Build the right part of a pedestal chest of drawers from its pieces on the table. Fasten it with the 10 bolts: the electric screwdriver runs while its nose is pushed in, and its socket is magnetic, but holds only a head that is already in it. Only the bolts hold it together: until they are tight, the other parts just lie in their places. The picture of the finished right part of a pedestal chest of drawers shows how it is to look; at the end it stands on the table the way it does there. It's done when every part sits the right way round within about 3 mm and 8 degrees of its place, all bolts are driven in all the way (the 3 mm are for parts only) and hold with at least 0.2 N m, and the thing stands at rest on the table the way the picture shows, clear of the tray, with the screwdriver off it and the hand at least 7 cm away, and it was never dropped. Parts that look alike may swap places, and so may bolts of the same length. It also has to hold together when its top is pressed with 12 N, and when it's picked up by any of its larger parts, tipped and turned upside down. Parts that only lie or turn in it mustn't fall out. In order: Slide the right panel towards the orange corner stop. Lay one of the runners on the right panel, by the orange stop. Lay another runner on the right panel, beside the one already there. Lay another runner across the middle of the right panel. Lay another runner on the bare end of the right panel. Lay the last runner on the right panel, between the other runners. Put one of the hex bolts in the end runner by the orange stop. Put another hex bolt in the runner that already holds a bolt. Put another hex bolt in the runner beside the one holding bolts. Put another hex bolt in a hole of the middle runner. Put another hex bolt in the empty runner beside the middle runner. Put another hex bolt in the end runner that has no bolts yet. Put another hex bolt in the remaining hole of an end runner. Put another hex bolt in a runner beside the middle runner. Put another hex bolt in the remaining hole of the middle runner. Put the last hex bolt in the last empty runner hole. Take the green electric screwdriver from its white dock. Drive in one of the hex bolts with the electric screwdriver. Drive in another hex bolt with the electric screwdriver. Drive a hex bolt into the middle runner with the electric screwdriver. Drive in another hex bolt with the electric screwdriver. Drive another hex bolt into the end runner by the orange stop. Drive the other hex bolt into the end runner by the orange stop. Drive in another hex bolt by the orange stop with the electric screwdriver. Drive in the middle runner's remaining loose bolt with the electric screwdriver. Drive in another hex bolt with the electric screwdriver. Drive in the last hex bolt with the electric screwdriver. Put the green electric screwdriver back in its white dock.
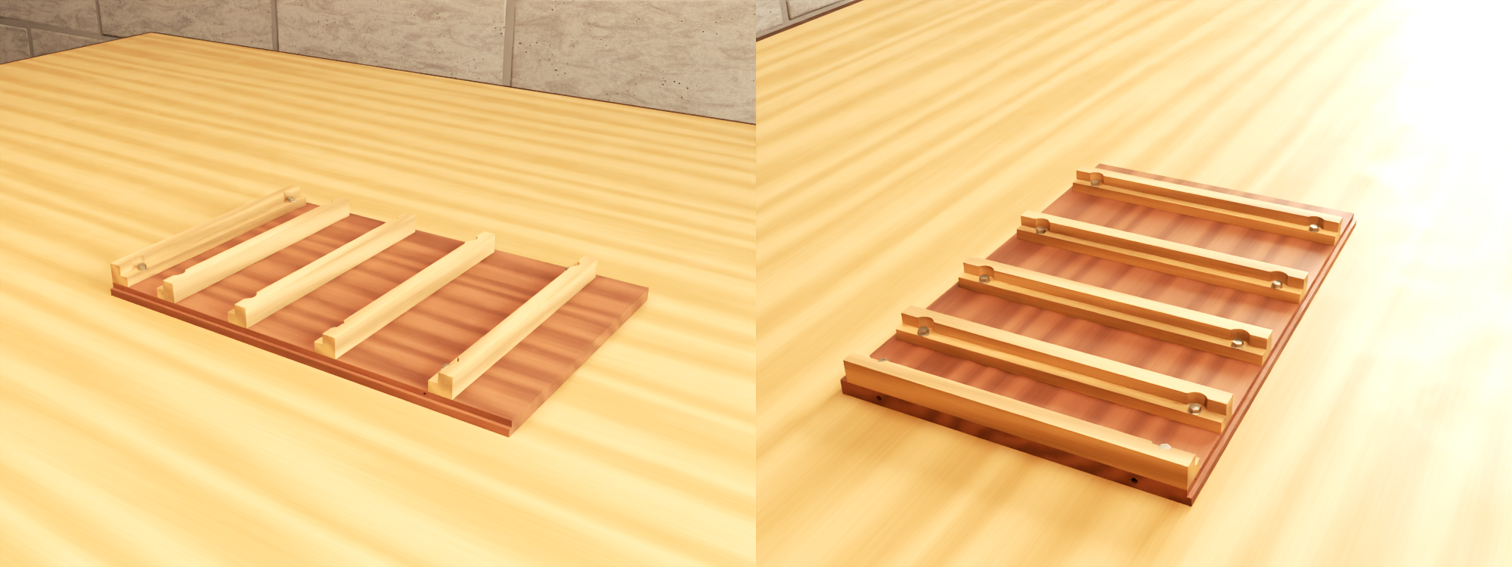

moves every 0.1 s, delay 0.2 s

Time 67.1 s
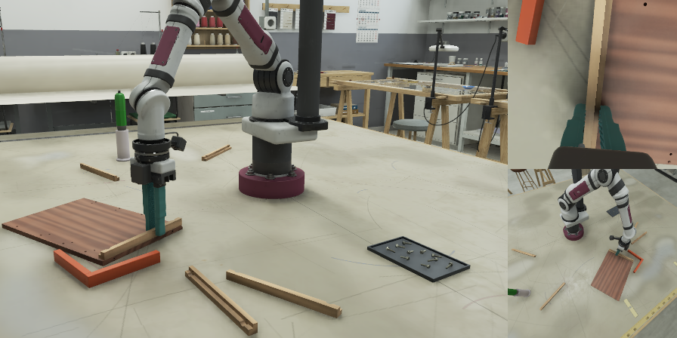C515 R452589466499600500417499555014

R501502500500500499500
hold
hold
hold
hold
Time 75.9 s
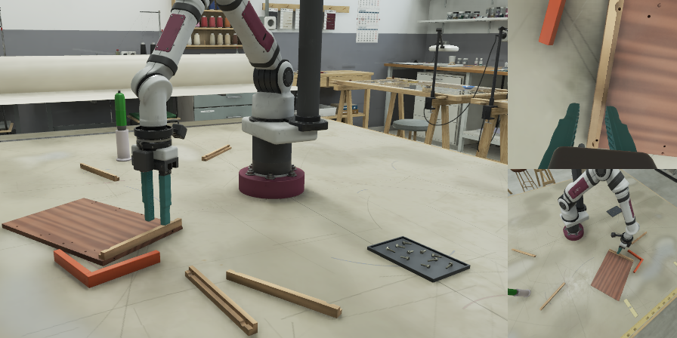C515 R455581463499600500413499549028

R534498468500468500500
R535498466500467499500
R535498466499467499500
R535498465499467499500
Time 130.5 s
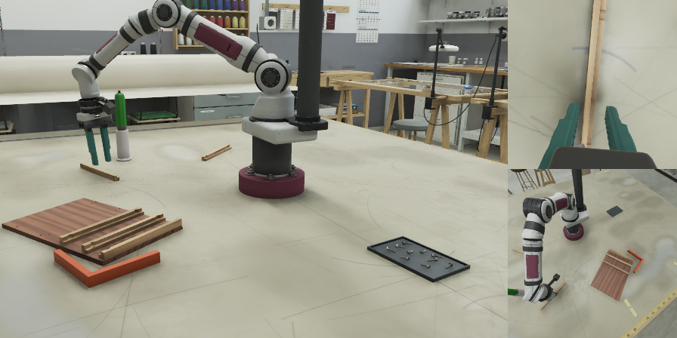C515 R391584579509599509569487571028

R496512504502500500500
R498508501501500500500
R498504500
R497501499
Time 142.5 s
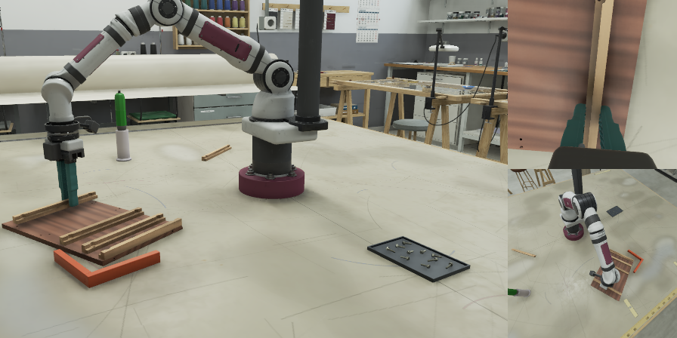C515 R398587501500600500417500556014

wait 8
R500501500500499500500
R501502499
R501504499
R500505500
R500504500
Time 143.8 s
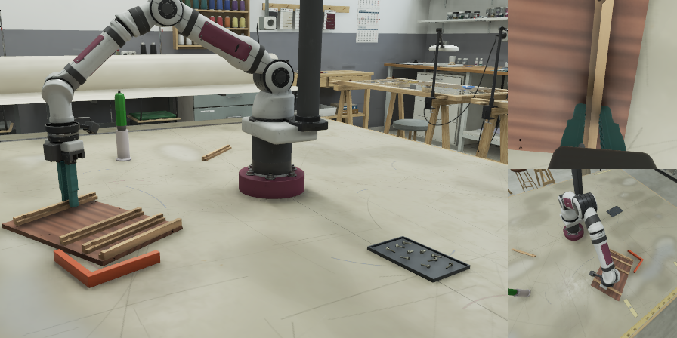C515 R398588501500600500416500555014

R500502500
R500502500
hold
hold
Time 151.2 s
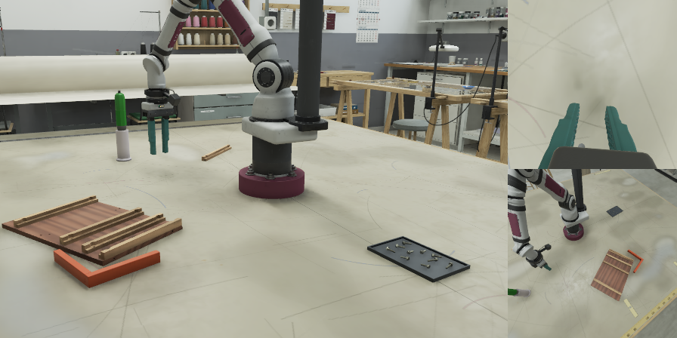C515 R433578591499600499580501560028

R537500537501535499500
R537501534501535498500
R536502530501533498500
R530504523501527499500
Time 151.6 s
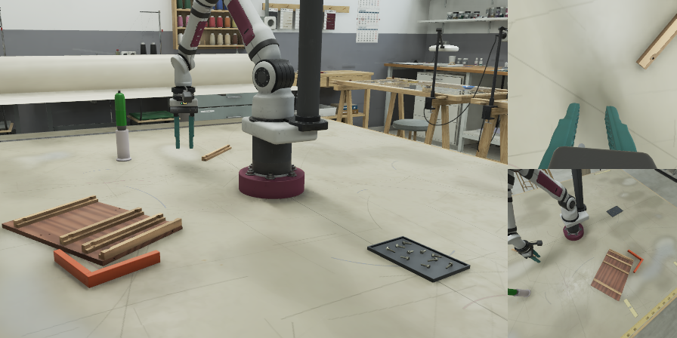C515 R451578610499600499600501504028

R522505516501519499500
R513506509501511499500
R506505505501506499500
hold
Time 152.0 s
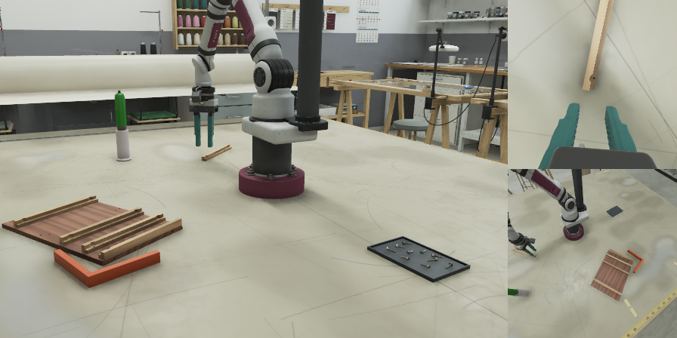C515 R462580618499600500596501471028

hold
hold
hold
hold
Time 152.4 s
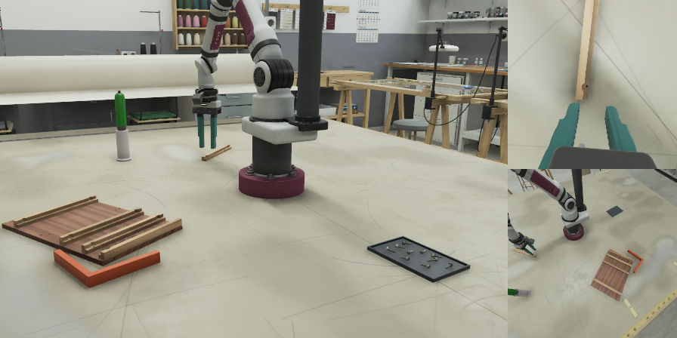C515 R463581619500600500594500466028

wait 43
R501501503
R502502508
R503504516500501500500
R503505522
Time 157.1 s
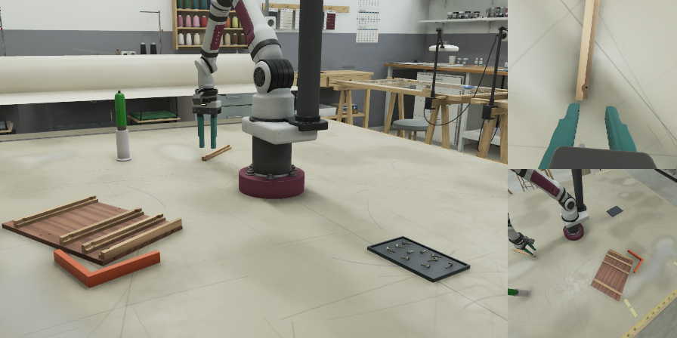C515 R463581620500600501594500466028

R504507526500502500500
R505509527
R505510523501501500500
R504511517501501500500
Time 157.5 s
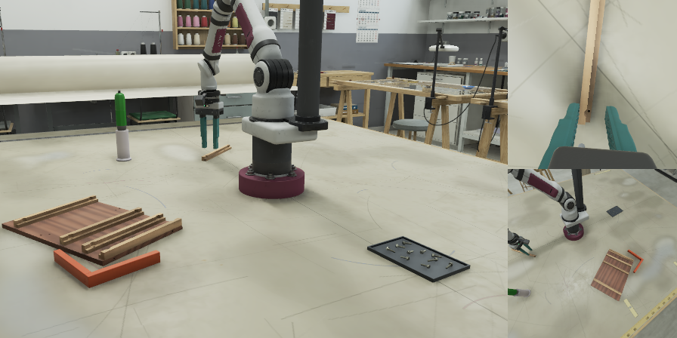C515 R465583629500600500593500464028

R501512510
R500512504
R500509500
R500505500
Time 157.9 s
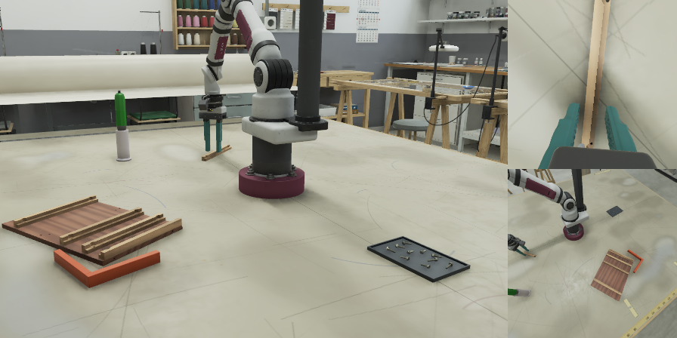C515 R466588636500600500593500463028

R500503500
R500501500
hold
R500500500500500500472
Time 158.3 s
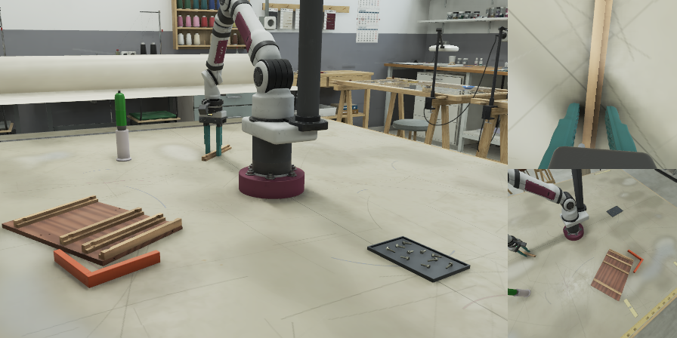C515 R466591636500600500593500463028

hold
hold
hold
hold
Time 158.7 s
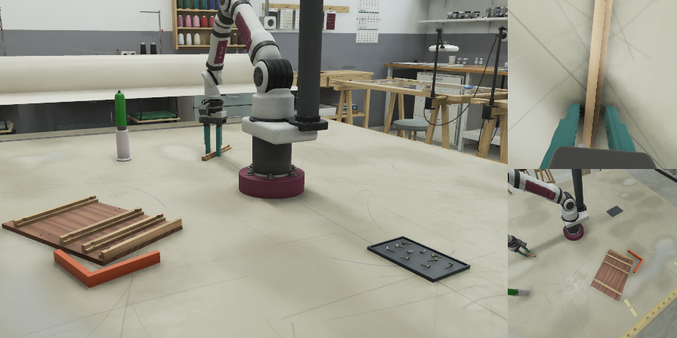C515 R466591636500600500593500463015

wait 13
R500498500
R500494500
R499489499
R498483497
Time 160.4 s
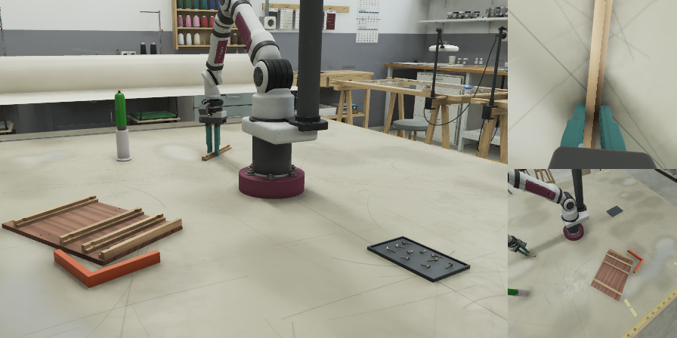C515 R466591636500600500593500463014

R493481493500501500500
R484483487
R475487479500501500500
R469493469499501500500
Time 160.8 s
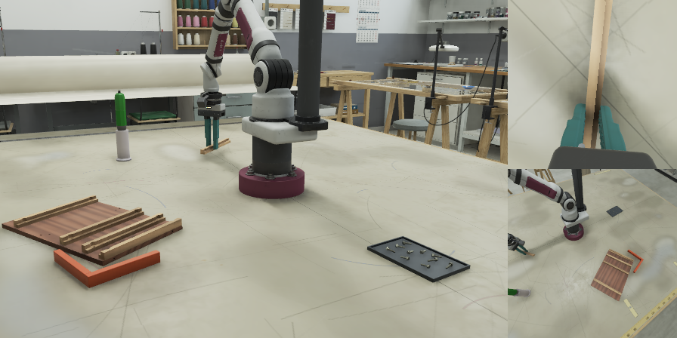C515 R465584635500600501593500462014

R466497462499502500500
R467497458
R469497456499502501500
R470498457
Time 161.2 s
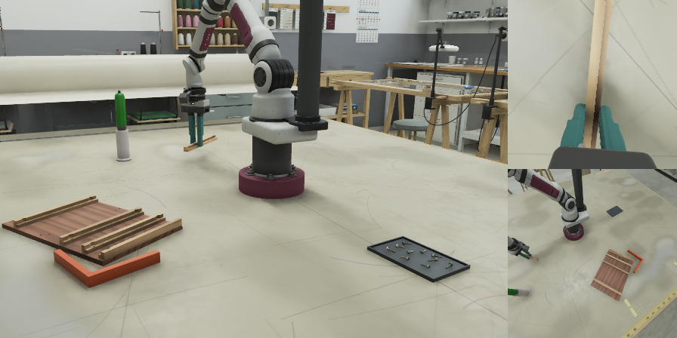C515 R450580620501600502592500460014

R471500457498502501500
R472501458498502501500
R473502458499502501500
R473501455499502501500
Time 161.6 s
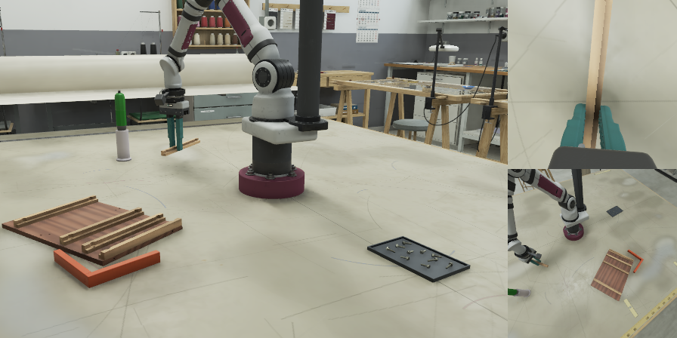C515 R439580604501600501591500458014

R473500453499502501500
R474500454498502501500
R475500454498502501500
R478499452499502500500
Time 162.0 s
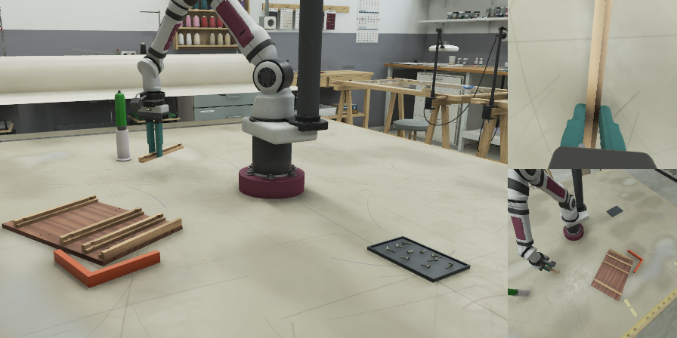C515 R427580584500600502589500455014

R480498449499502500500
R481499448498502501500
R481501448498502501500
R483502449
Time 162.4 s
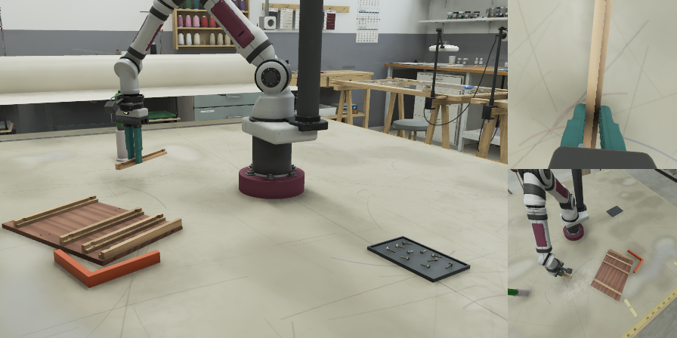C515 R417579560501600502588500452014

R484502449499502501500
R484502449
R485501448499502500500
R487501447
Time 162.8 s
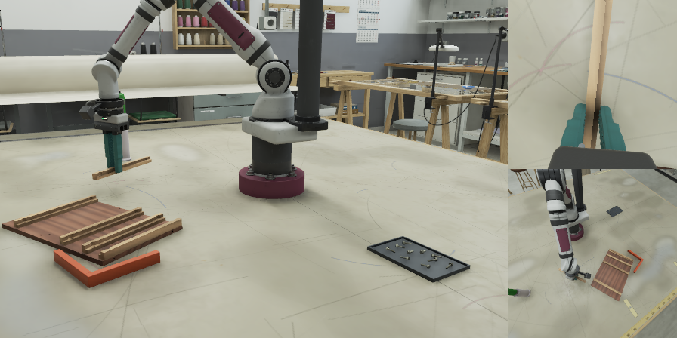C515 R410580538500600502586501450014

R489500448498501501500
R492499449498502501500
R494499449
R497502448499501500500
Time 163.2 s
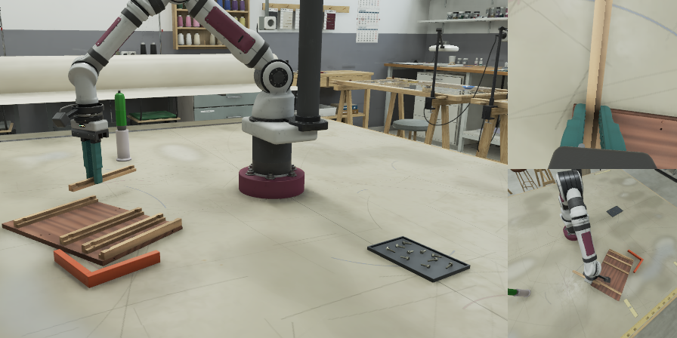C515 R405580518500600501586500448014

R500503447499501500500
R502502448499501501500
R504503452498501501500
R505506461498501500500
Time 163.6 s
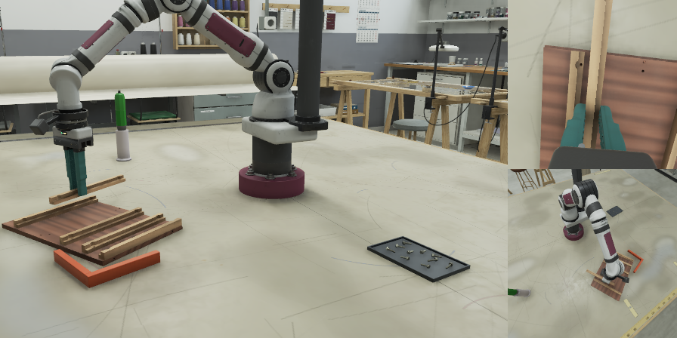C515 R404580493500600501584501446014

R505510473499501500500
R503514485
R501514493
R500510498
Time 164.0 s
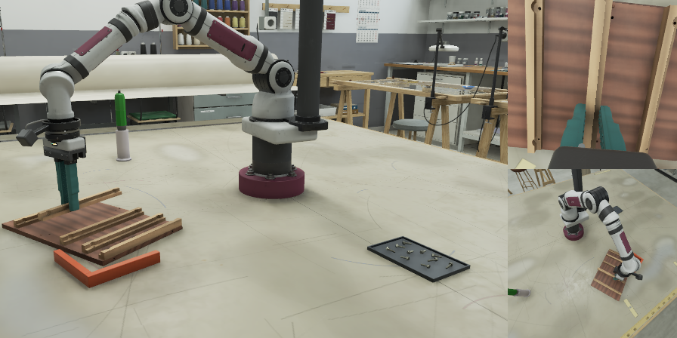C515 R407583478500600501583500445014

R499506500
hold
hold
hold
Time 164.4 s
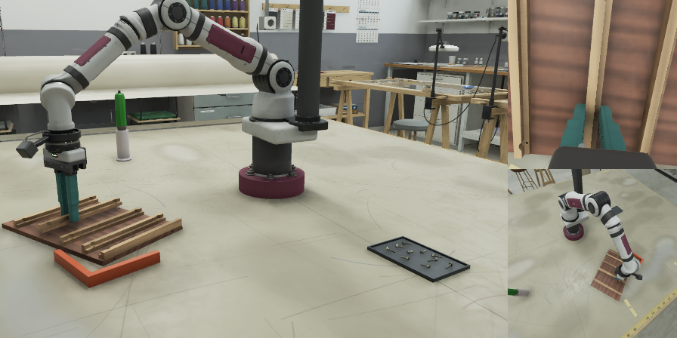C515 R407587478500600500583500445014

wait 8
R500501500
R500502500
R500503500500501500500
R500504500
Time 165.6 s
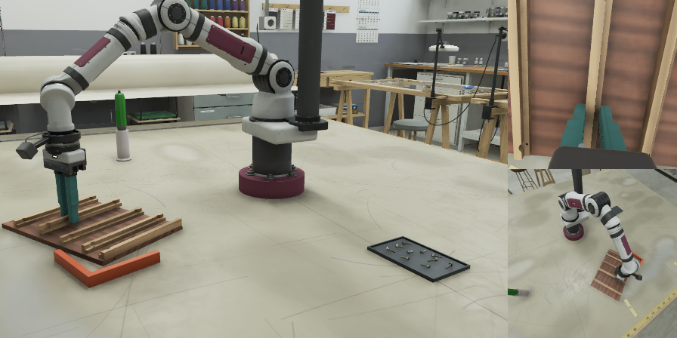C515 R406588478500600500583500445014

R500504500
R500503499
hold
R500503500
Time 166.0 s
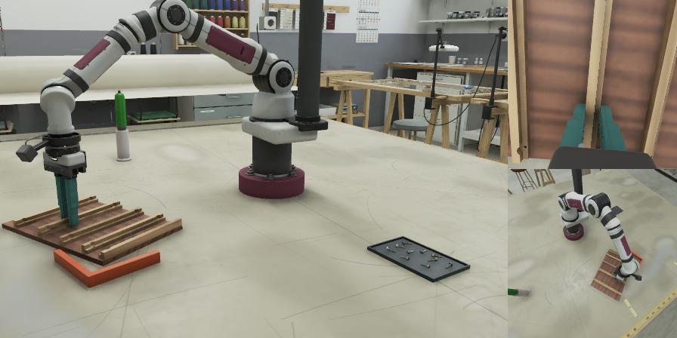C515 R406589477500600500583500444014

R500502500
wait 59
R500502500500500500515
R500502500500500500514
hold
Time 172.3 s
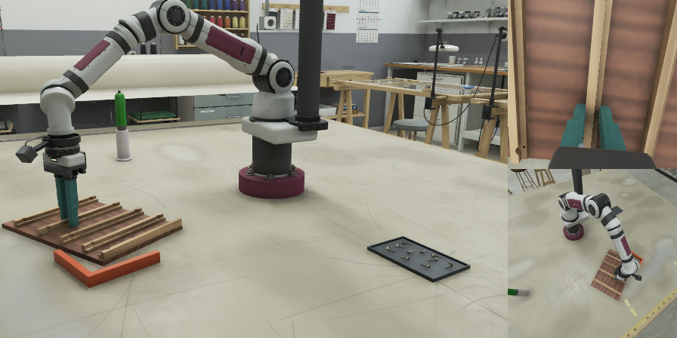C515 R406589477500600500583500444014

hold
R500500500
R500496500
R501492500
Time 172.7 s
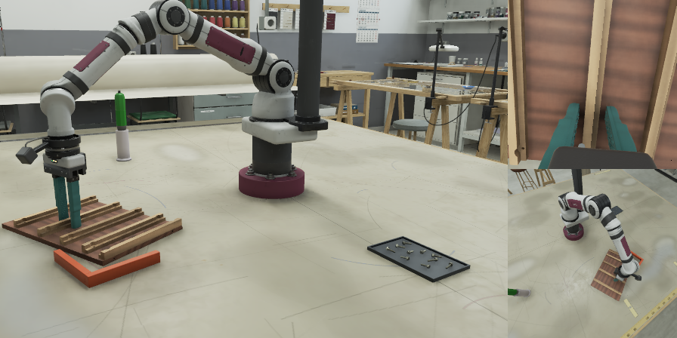C515 R406589477500600500583500444028

R503486500500498500500
R505481499500496500540
R514481497500490500540
R525483495500482500540
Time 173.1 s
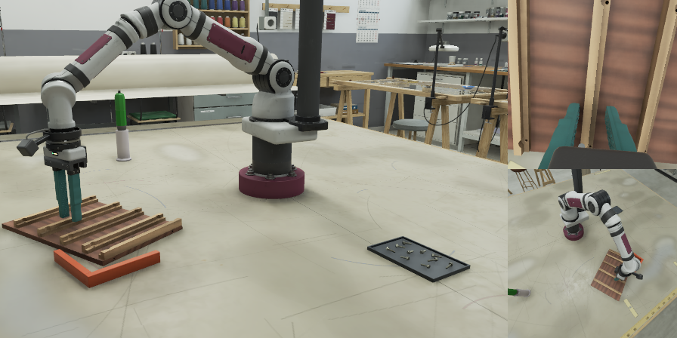C515 R408584477500600500585500447028

R534489492500475499540
R541495490501469499533
R545499491501465499500
R546501493500464499500
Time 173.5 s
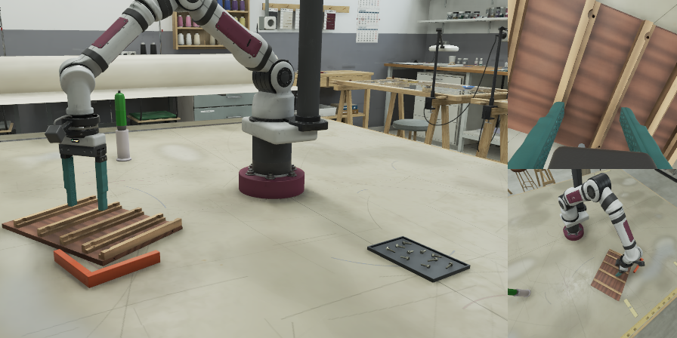C515 R421579474499600500598501480076

R547502493500464499500
R549502492500464499500
R549501491500463498500
R548500491500463498500
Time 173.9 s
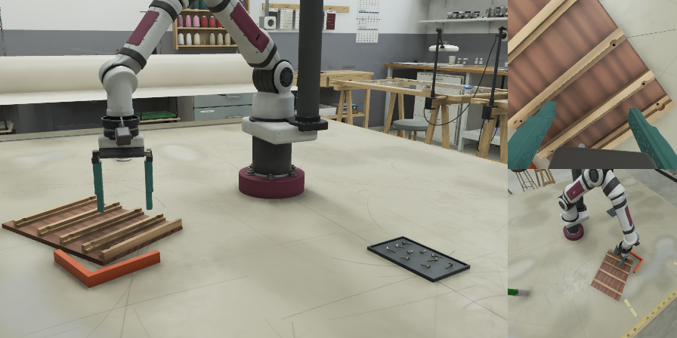C515 R442579471499600500594501533080

R547500491500464499500
R548500491501464499500
R548499491501464498500
R547499491500464498500
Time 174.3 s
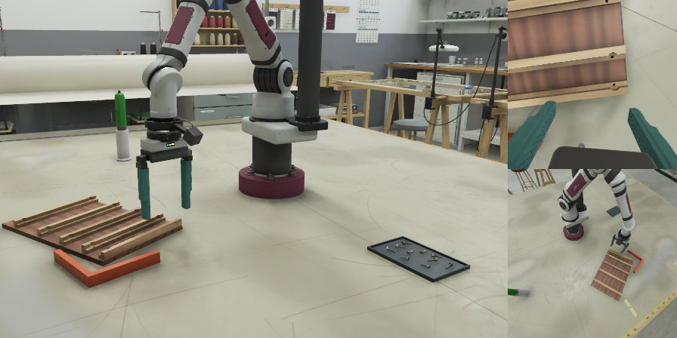C515 R460579467499600500568501573080

R548500491500464498500
R549501492500464499500
R549501492500463499500
R548500490500463498500
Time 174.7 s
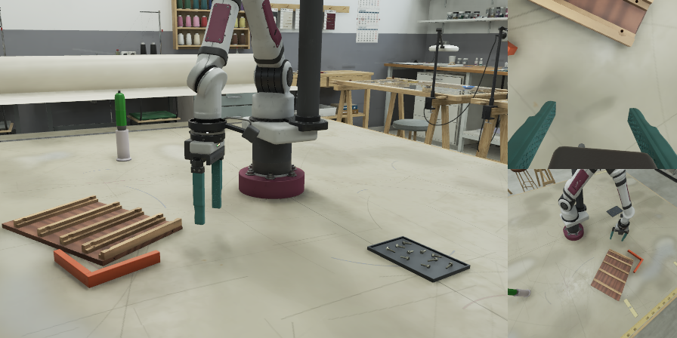C515 R481579464499600500520500598080

R548500490500464498500
R549501490500464498500
R549502490500464498500
R549502490500464498500
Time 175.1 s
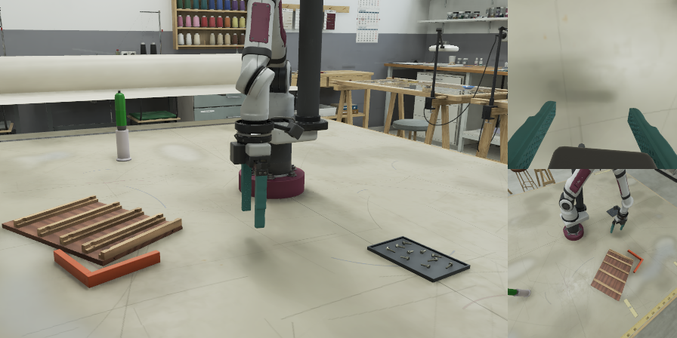C515 R502579460498600500466499594080

R549502492500464498500
R549502494500463499500
R548502493500463499500
R547501492500464498500
